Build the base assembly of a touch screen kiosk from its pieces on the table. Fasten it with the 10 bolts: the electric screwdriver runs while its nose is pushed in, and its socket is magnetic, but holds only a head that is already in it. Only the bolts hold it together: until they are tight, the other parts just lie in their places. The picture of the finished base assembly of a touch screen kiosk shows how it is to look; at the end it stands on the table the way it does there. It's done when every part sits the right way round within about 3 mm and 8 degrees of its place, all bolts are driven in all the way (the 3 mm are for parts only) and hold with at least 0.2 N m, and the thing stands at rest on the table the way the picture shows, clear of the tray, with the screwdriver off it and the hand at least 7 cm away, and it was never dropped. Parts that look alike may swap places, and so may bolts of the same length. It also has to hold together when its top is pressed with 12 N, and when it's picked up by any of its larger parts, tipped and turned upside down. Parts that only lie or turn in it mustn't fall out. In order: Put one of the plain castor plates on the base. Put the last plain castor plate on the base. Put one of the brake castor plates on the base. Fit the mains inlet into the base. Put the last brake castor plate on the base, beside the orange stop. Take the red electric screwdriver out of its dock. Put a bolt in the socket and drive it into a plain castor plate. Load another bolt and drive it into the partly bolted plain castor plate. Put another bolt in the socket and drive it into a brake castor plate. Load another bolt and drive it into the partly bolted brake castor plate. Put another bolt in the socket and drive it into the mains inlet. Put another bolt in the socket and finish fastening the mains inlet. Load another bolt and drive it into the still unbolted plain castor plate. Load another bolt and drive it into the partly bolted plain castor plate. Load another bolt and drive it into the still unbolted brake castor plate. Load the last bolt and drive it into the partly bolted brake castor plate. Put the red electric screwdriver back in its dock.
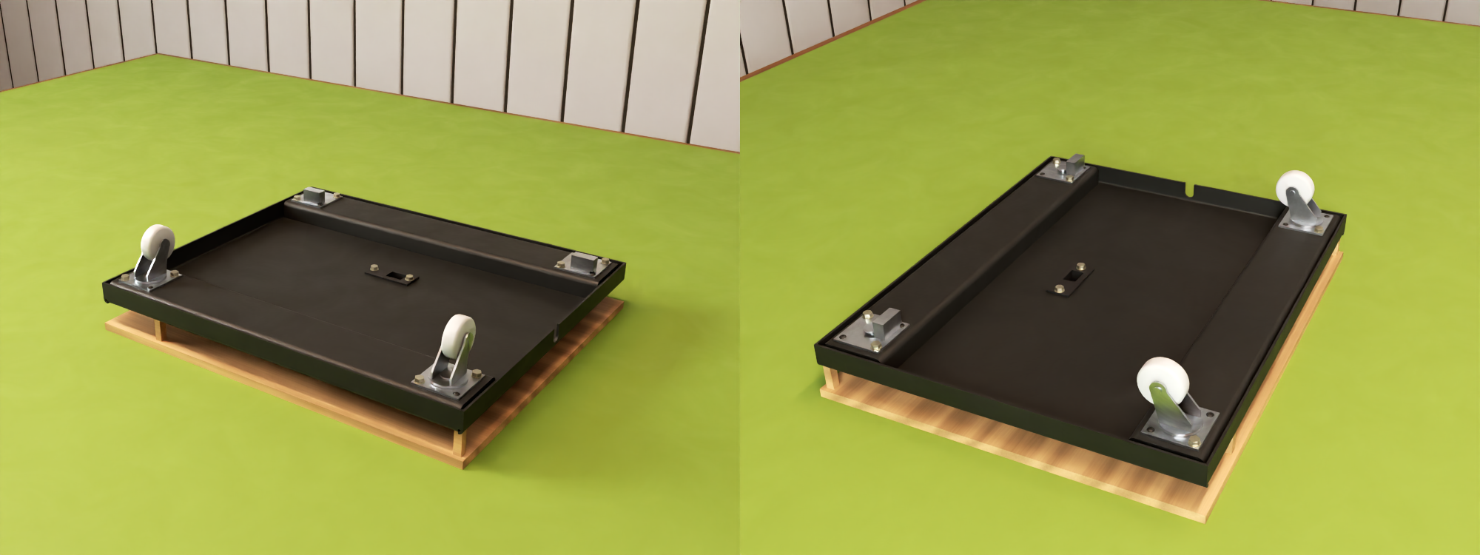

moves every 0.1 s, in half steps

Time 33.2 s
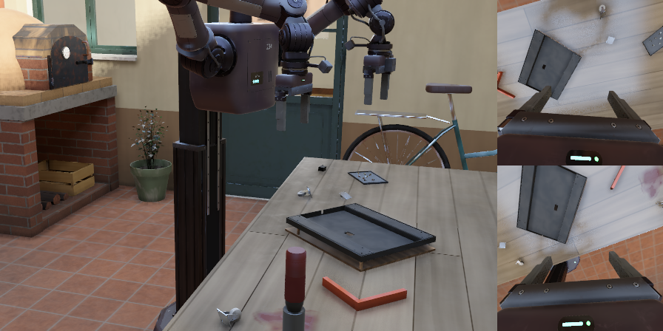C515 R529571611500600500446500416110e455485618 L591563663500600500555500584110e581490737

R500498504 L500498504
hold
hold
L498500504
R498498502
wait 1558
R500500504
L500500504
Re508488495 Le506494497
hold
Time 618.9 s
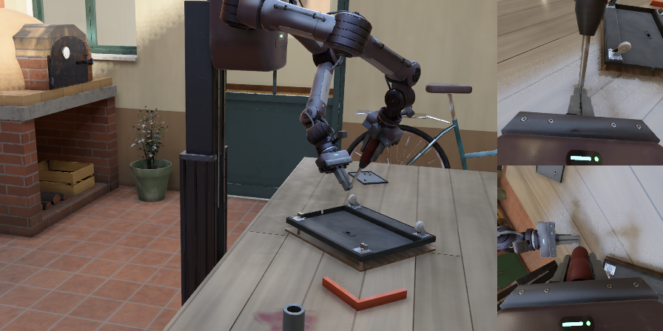C515 R593607683473587542560549437035e560514611 L583639698541569441417500444002e572540794

R500502496
R504500500
R502498504
R496496506 L496496500498502500500
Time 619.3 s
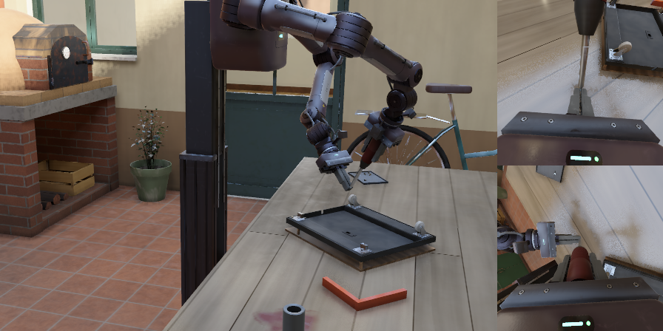C515 R593608683471587541560550437035e560514612 L583639698541569441418500443002e572540794

R492496503 L496496498
R490496499
R493500493
R497502492 L498498498500500498500
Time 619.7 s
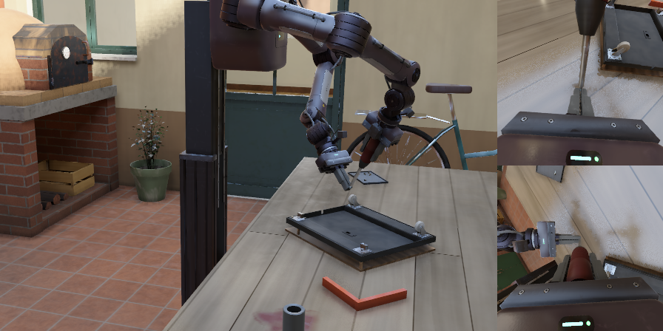C515 R592607683473587542560549437035e559514610 L582639698540569440417500444002e572540794

R498502498 L500498498
R500500502502492496500
R500500504512460481500
R498500504523428466500
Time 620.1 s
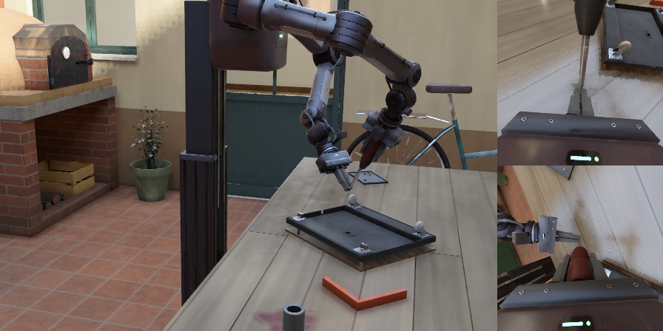C515 R593608683472586542576547455035e560513611 L583639698541569441417501444002e572540794

R496500502528414458500e511470511
R496498500530412456500
R496498500530414458500
R496496500525422462500
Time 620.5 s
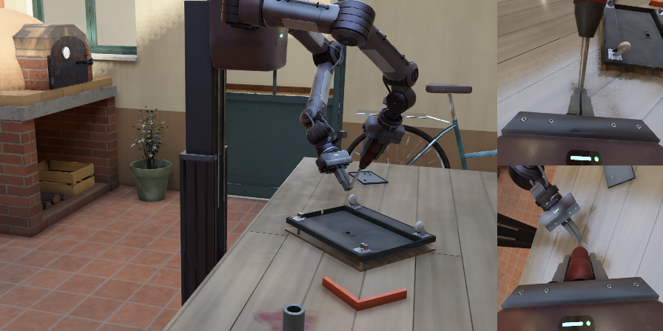C515 R593608683472586542595521521035e562507613 L583639698541569440417500444002e572540794

R498496500516454477500
R498496500
hold
R496496500500500500500
hold
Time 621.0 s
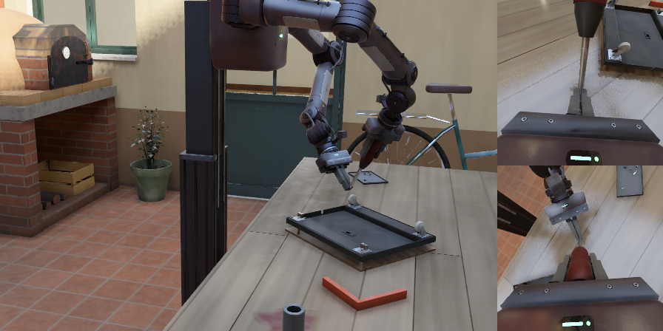C515 R593608683472587541593514535035e562505613 L583639698541569440417500444002e572540794

hold
R498498500
hold
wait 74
L498500498500500500514
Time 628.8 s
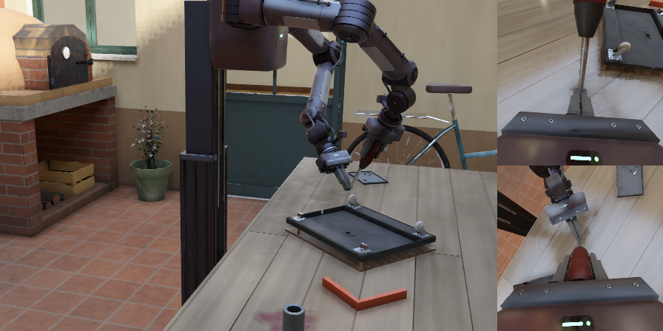C515 R593608683471586541593514535035e563505613 L583639698541569440417500444002e572540794

L498500498500500500508
R496496500502500500500
hold
hold
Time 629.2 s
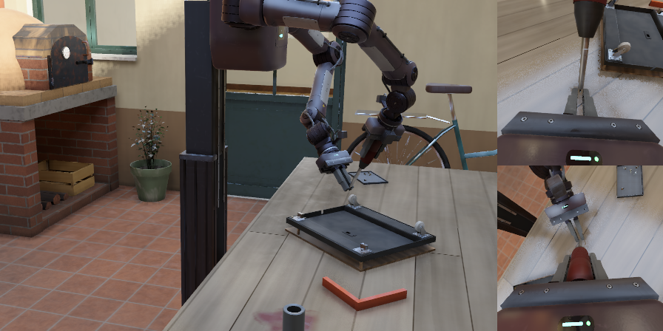C515 R593608683471586542593514535035e562505613 L583639698541569440417500444009e572540794

hold
R498496498
R501490494
R503476492 L496498502
R503458490 L493494507500498500500
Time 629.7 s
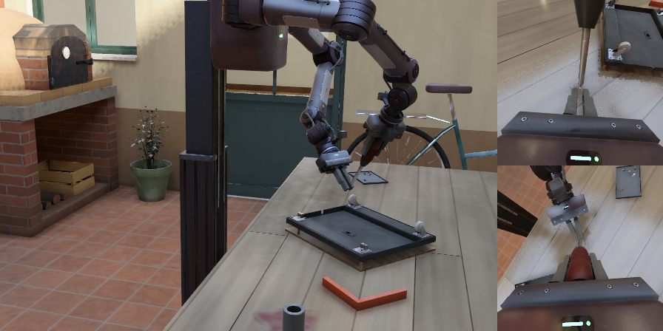C515 R594605683471586542593514535035e562504612 L583639698541569440417500444009e572540794

R501446484498502500500e495462488 L491490513498494506500
R498436476496506500500 L494488522495484514500
R491434467494514499500 L500486528492470523500
R482440452490524499500 L505488535487458535500
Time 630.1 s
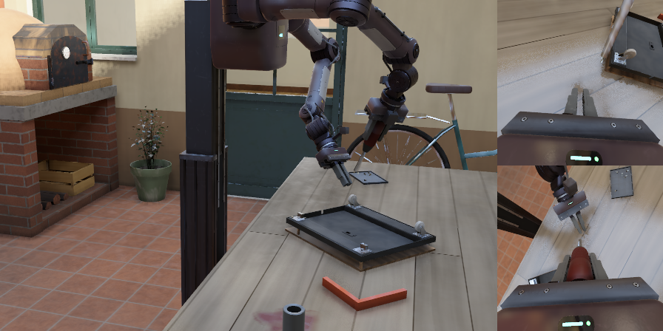C515 R593592677475588540595515526035e559496606 L582636704541572443429486431009e570537798

R473452440486532501500 L509488537482446543500
R466464427482538500500 L513490535482440549500
R461478418480542500500e443478441 L515492535482436551500
R461488416478544500500 L517492538480434550500
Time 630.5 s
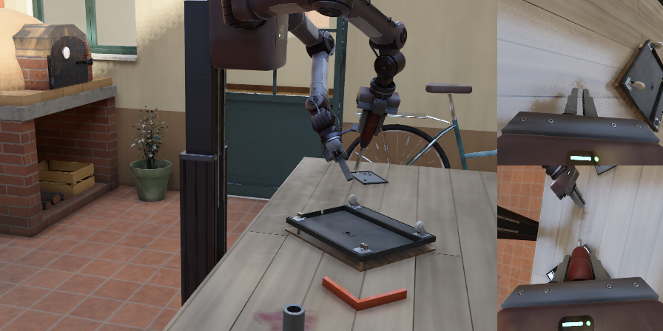C515 R586585660487594533599516494035e547490591 L586635712537579451477456413009e566532805

R457494414478546500500 L517494538480432550500
R455496414478546500500 L517496538482430549500
R453500414478546500500 L517498538484428545500e499482512
R455504414478546502500e444494469 L517500538484426543500
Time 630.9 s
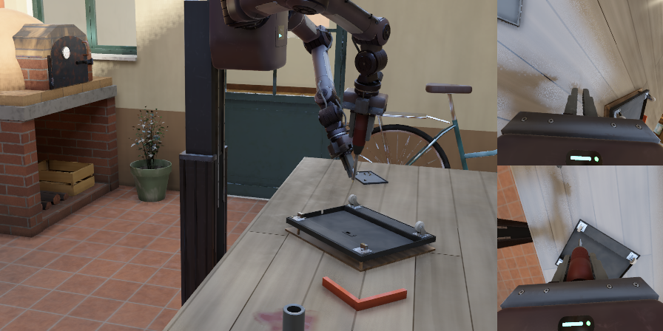C515 R576585641497598519590511457035e532489580 L590634720533585458540448425009e564528810

R459510414478544500500 L519500538487426541500
R461518418478542500500 L517502540487426541500
R462530429482536500500 L519500540487424541500
R470546445486528501500 L519500540489422539500
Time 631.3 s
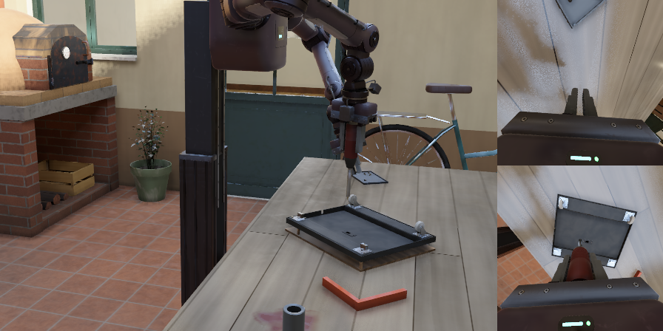C515 R569591624500600505573503432035e521491575 L595634729527590466587462468009e562525812

R481558460490520501500e500518498 L519500540491422535500
R490562479494510499500 L519502540491420533500
R495556494498504500500e510538501 L519502538491418531500
R496542500 L517502538494418528500
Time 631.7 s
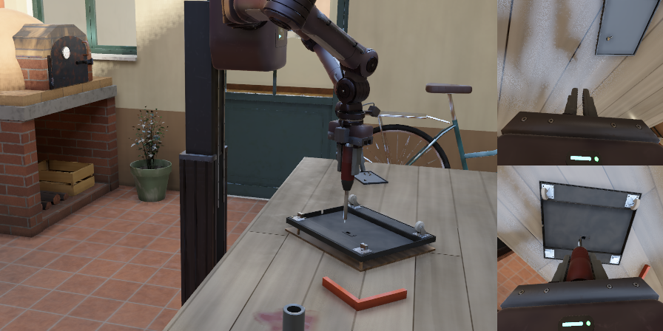C515 R567605620500600501567501426035e521497574 L599635737522594475595485528009e562524813

R498528500 L515500537496418526500
R498514500 L515500539496418528500
R498504500 L515502539496418526500e511500493
R498500500 L517504542498416522500
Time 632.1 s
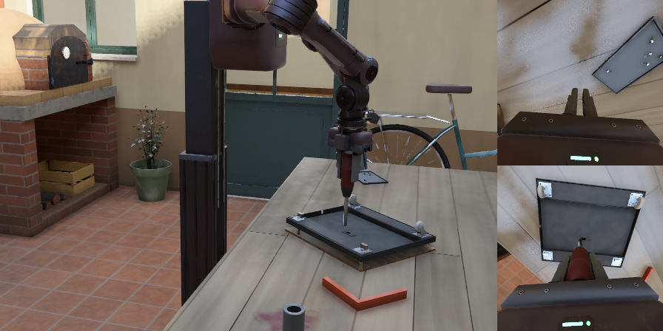C515 R567608620500600501568501426035e522499575 L603636746516597484561503579009e562524812

L517506542500416520500
L515508539503416516500
L515512537503416514500
L517514538503414512500
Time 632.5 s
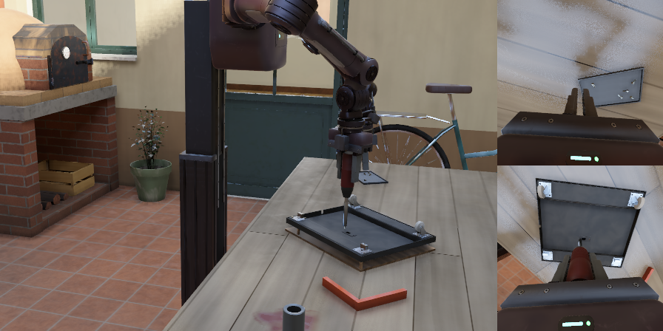C515 R567608620500600501568501426035e522499575 L607638755510599494500506600009e563527811

L517514538505416512500
L513520533505426510500
L510524527503440508500
L506524521503458506500e512516481
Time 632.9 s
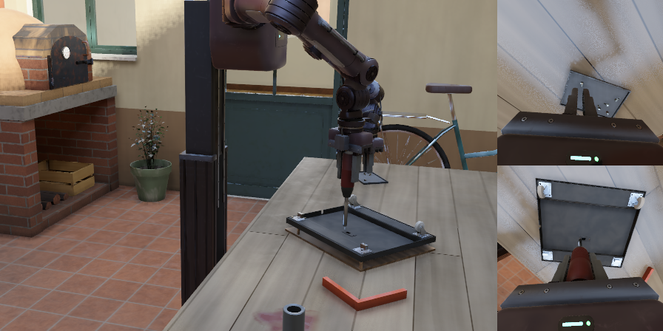C515 R567608620500600501568501426035e522499575 L610643761504600500450502587009e564531807

L503524512502474504500
L502520504
L500512502500498500500
L500504502
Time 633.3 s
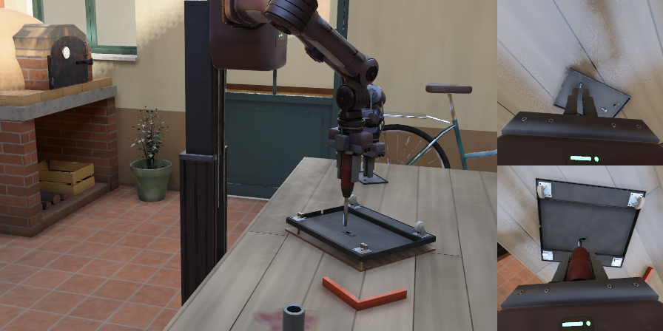C515 R567608620500600501568501426035e522499575 L611647763502600501444500583009e565534805

L498500500
hold
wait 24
L498500500
R500502502 L498506500
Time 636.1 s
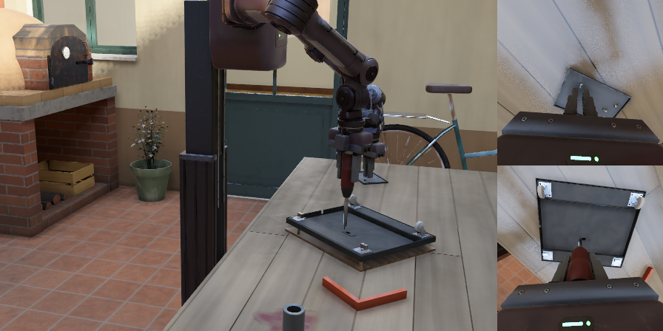C515 R567608620500600501568501426035e522499575 L611647762503600501444500583009e565534805

R500504502 L496510500
R500502502 L496510500
R500502500 L496510500
R498502500 L498508500
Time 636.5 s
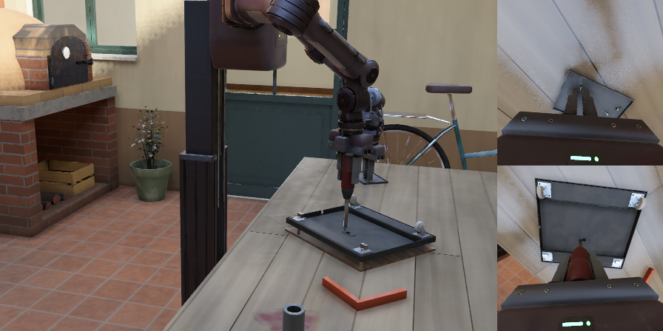C515 R567610620500600501568501426035e523500575 L610650762502600501444500583009e565535804

R498500500 L498504500
R500498500
R500498502
R500498504
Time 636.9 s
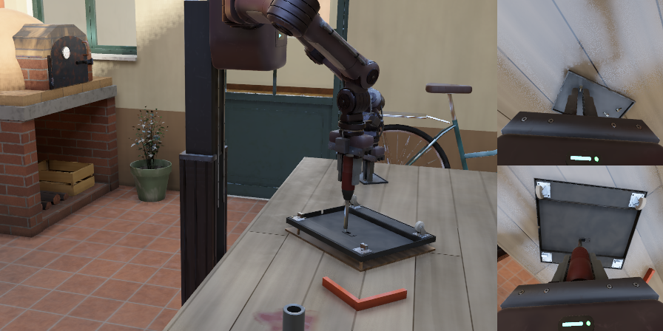C515 R568610620500600501568501426035e524500575 L610650762503600501444500583009e565535804

R498498504
R496498502500500498500
hold
R496496498
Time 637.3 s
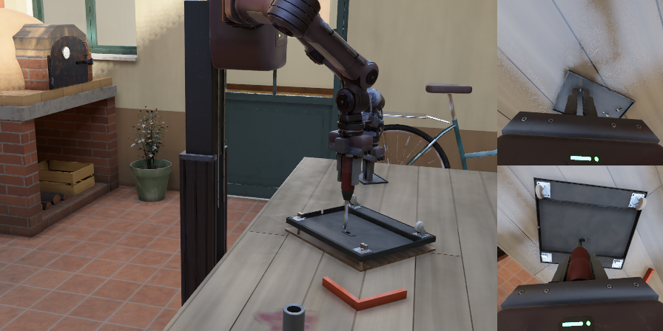C515 R567610620501600500568500426035e524500575 L610650762502600501444500583009e565535804

R500496498
R502496498
R502498502
R502498504
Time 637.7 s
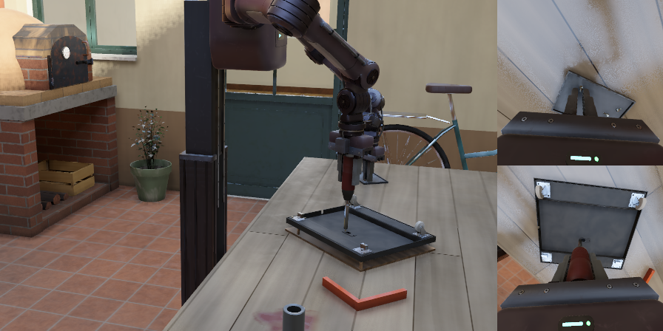C515 R568610620500600501568501426035e524500575 L610650762502600501444500583009e565535804

R498496504
R494496501
R494496499
R496496496
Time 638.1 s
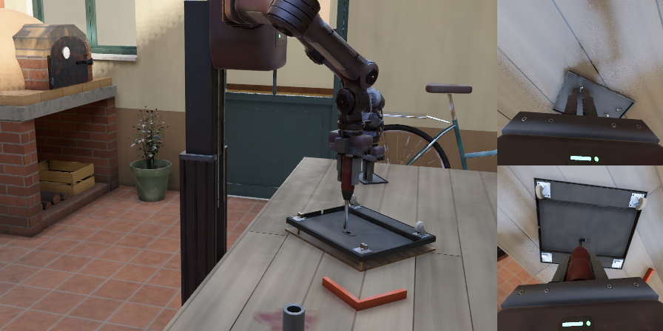C515 R567610620501600500568500426035e523500575 L610650762502600501444500583009e565535804

R498496496
R502498498
R504498500
R500498502
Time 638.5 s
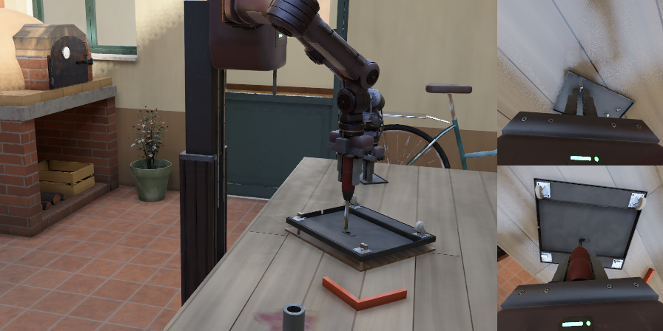C515 R568610620500600501568501426035e523500575 L610650762502600501444500583009e565535804

R498498502
R496500502
hold
hold
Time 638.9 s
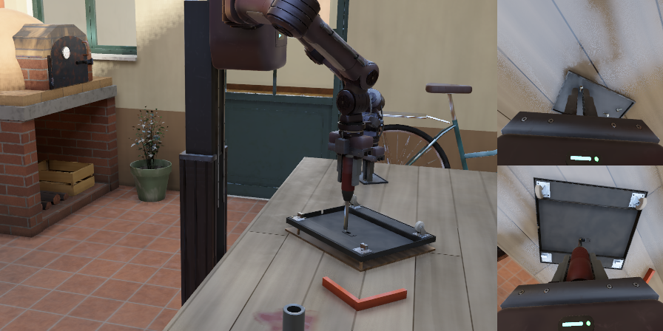C515 R568611620500600501568500426035e524501575 L610650762502600501444500583009e565535804

hold
hold
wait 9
R498498500 L498500500500502500503
R498500500 L498500500500502500503
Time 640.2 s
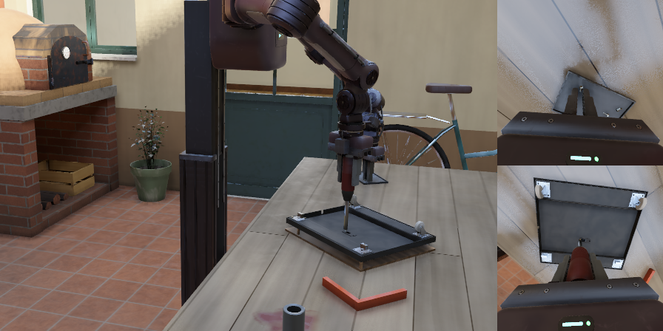C515 R568611620500600501568500426035e523501575 L610650762502600501444500583009e565535804

R498502502 L498500500500500500503
R498504502 L498500502500500500503
R498508500 L498500500500500500503
R498510500 L498500500500500498503
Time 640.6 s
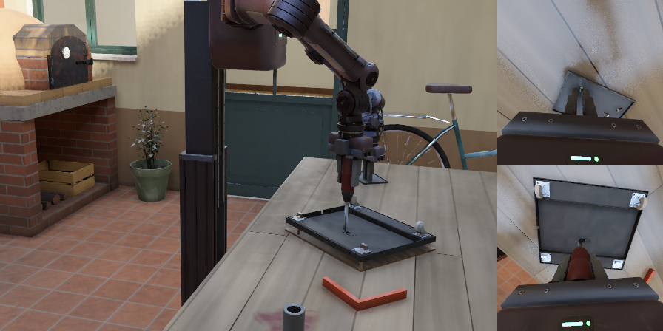C515 R568611620501600500568500426035e524501575 L610650762502600501444500583009e566536803

R498510500 L498500500500500498503
L498500502500500500495
L498500502500500500488
hold
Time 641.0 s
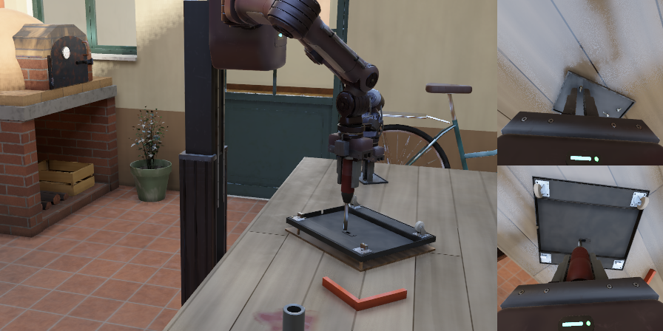C515 R568612620500600500568500426035e524501576 L610650762503600501444501583012e565535804

hold
L500500498
R500506500
hold
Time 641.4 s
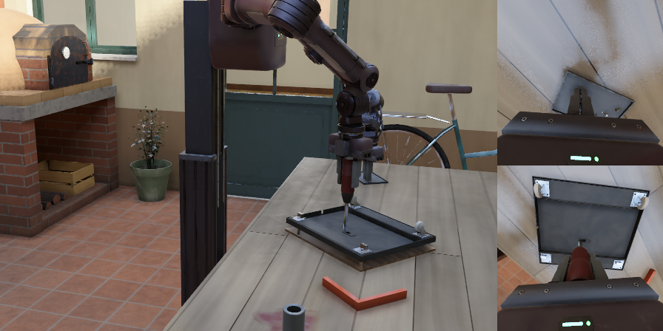C515 R568612620500600500568500426035e525502576 L610650763503600501444500583002e565535804

R498506500
hold
R498506500
hold
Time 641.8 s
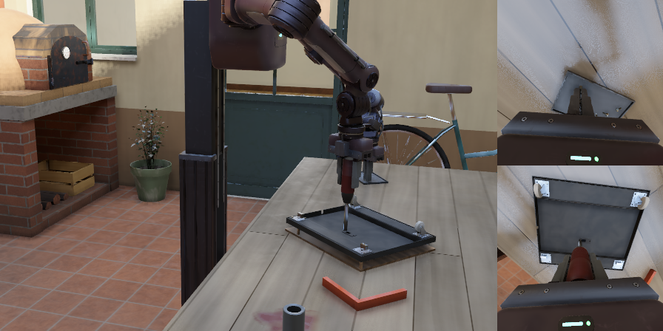C515 R568612620500600500568500426035e524502576 L610650762503600501444500583002e565535804

hold
hold
hold
R498506502
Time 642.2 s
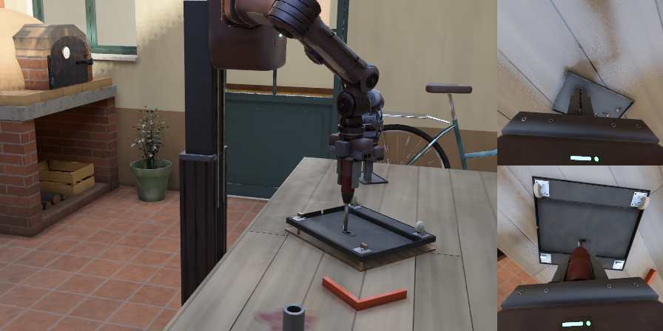C515 R568612620500600500568500426035e524502576 L610650762503600501444500583002e565535804

hold
hold
R498506500
hold
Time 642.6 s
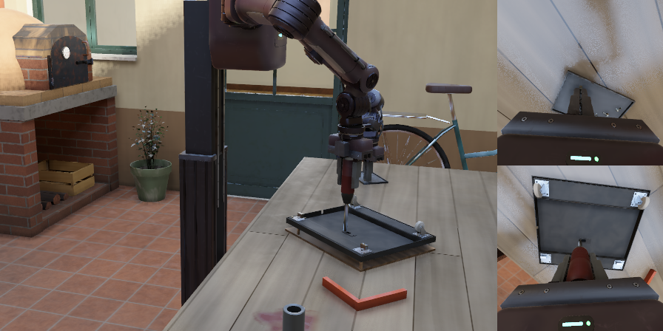C515 R568613620500600500568500426035e525502576 L610650762503600501444500583002e565535804

hold
hold
R498506500
hold
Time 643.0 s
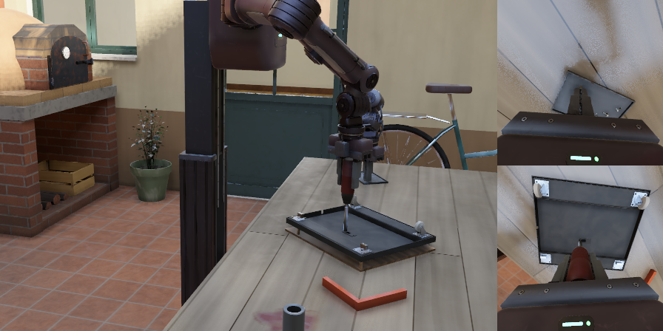C515 R568613620500600500568500426035e525502576 L610650762503600501444500583002e565535804

hold
hold
hold
R498506502
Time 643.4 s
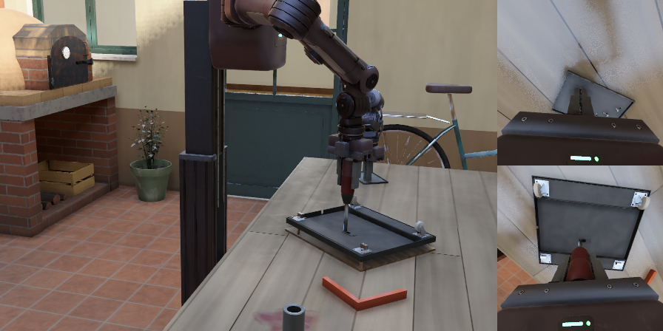C515 R567613620500600500568500427035e524502576 L610650762503600501444501583002e565535804

hold
hold
R498506500
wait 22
R498504500 L500496500
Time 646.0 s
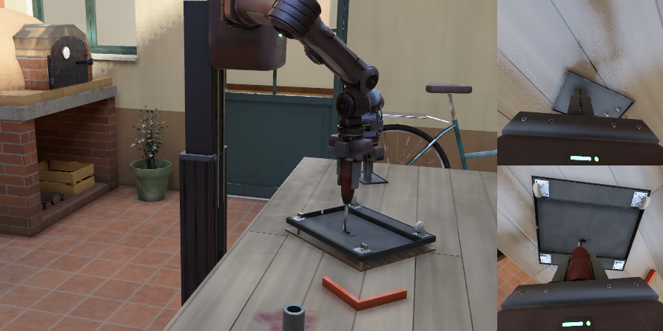C515 R567613620500600500568500426035e525502576 L610650762503600501444501583002e565535804

R498502500 L500490500
R498498500 L498480498500504500500
R500496500 L497470494498514498500
R500492500 L493464487498532496500
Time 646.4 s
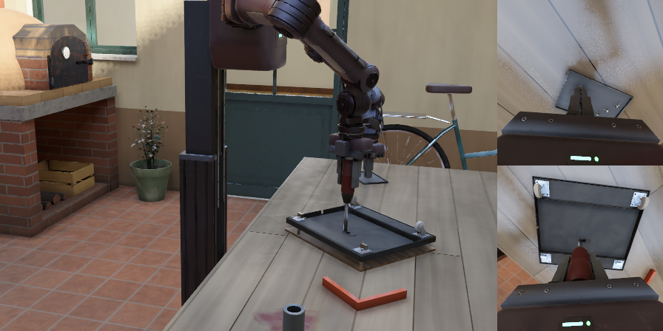C515 R568612620500600500568500426035e524502576 L610646762504600501449502586002e565533806

R498488500 L488466479497550492500
R500478504 L485474469495566490500
R503468510502500500500 L483482462495578488500
R504466518504500502500 L481484458495584486500e503484508
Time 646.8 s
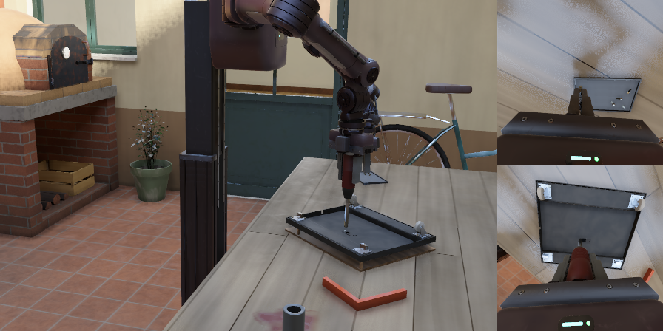C515 R568608621500600501568501426035e523500575 L607641755510599494495506600002e563529810

R508464523504500502500e517484507 L481484458495586486500
R512464527506500504500 L481486458497588484500
R515462535508500505500 L480488456500586482500
R518464544510500505500 L479490458502584478500
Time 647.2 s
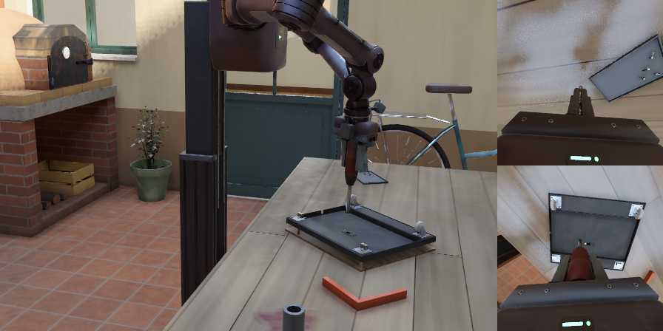C515 R571601627497600506567506426035e527497577 L604638746515598484558504582002e563526811

R520468548509500507500 L479496458502584474500
R522474552509500507500 L479498458502584472500e502496496
R524478554511500507500 L481498458504584472500
R527482556513500507500 L481496458505584470500
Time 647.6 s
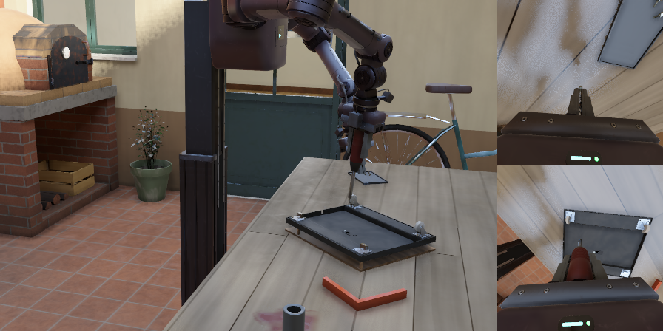C515 R576595638492599514567515427035e535496581 L600637737521594475594487531002e563525811

R527486556513500509500 L479498458507584468500
R527486556511500509500 L481496458509582467500
R528488554511500507500 L481496458509580463500
R526490554513500507500 L481498458511578461500
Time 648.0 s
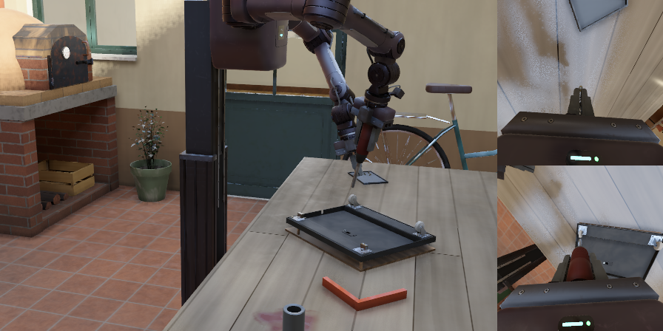C515 R583593651485596523565527429035e544497588 L596636727526590466588463469002e563526811

R526494554513500507500e537506535 L479498458513576459500e513510487
R526498552513500507500 L479496458514576457500
R528502553511500507500 L481498460514576455500
R524506552511500507500 L479500458514576455500
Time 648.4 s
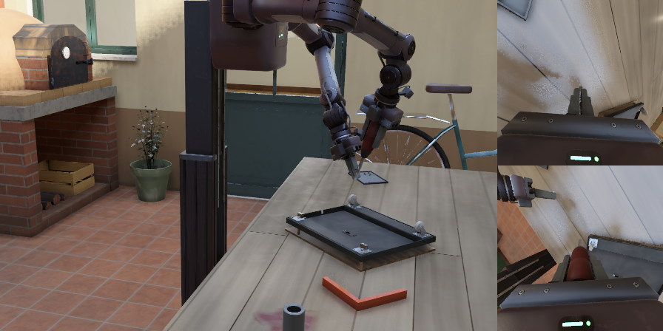C515 R589593663479593532564537432035e551500595 L592636718532585458541447426002e566529808

R520512550511500507500 L477500458516574453500
R518514546510500505500 L479502458518572449500
R516516544510500505500 L479504458520570448500e521522468
R513518535508500505500 L479504458521566446500
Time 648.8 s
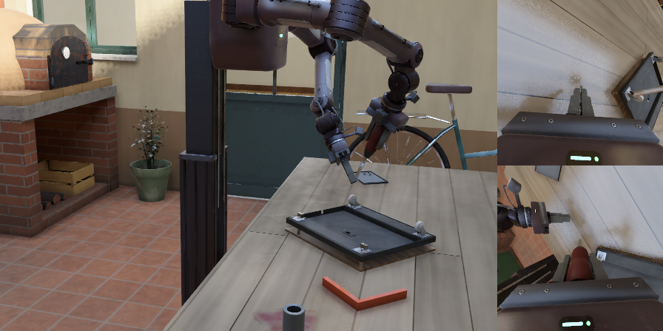C515 R594596674475589539561546436035e557505604 L588637709537578450476456414002e569533803

R506520527506500502500 L481506458521566444500
R502516520504500500500 L481506460520562448500
R499512514 L481504464518556453500
R497510510502500500500 L484502471513544463500
